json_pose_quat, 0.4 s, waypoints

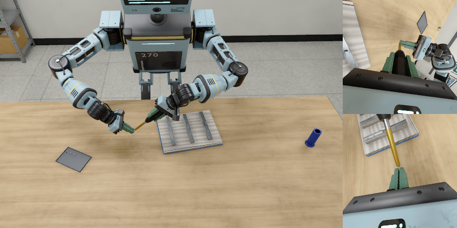R 525 -146 837, 0 68 -74, 100 0 0, 2. L 529 -32 940, -2 -70 -71, -1 -71 70, 29. Base. Camera 1385 19 1871, -68 3 -73, 4 100 0
{"right": {"position": [0.525, -0.146, 0.837], "rotation": [0.256, -0.660, -0.658, -0.256], "gripper": 0.002}, "left": {"position": [0.529, -0.032, 0.940], "rotation": [0.379, 0.925, -0.006, -0.008], "gripper": 0.029}, "base": [0.000, 0.000, 0.000]}

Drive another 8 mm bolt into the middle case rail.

{"right": {"position": [0.525, -0.144, 0.842], "rotation": [0.210, -0.677, -0.673, -0.212], "gripper": 0.000}, "left": {"position": [0.528, -0.033, 0.939], "rotation": [0.380, 0.918, 0.098, -0.051], "gripper": 0.000}, "base": [0.000, 0.001, 0.000]}
